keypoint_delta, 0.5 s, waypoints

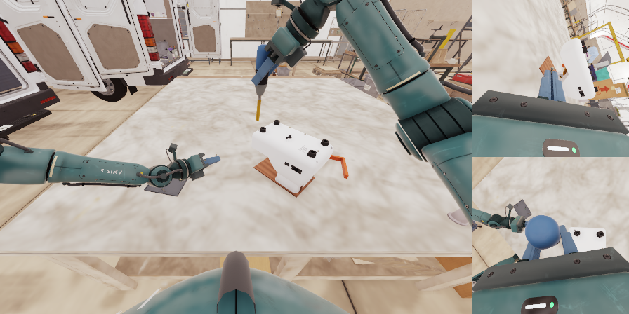R 68 110 469, -51 79 34, 55 0 84, 36. L -74 387 446, 70 27 66, 60 -73 -34, 2. Base. Head 0 40. Camera 520, 0 64 77, 100 0 0

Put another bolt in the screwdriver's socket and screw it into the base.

R475520497501500487480500478 L570495483473482531473467532 B500500500
